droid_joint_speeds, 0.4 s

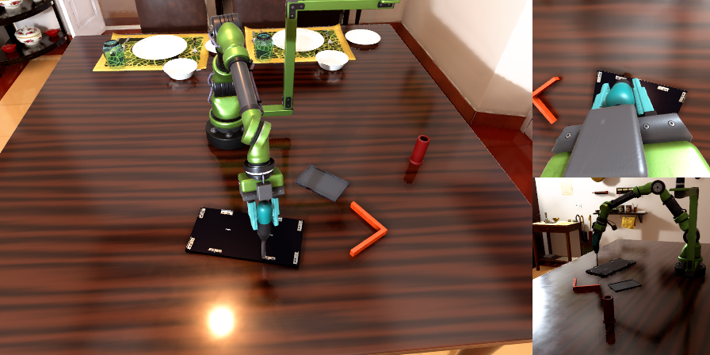R joints -6 31 4 83 -17 53 -12, 548 84 165, 35 5 -93, 15 -99 1, 40. Camera 1111 41 865, -71 6 -70, 9 100 0

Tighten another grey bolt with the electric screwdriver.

[0.00, 0.00, 0.00, 0.00, 0.00, 0.00, 0.00, 0.68]
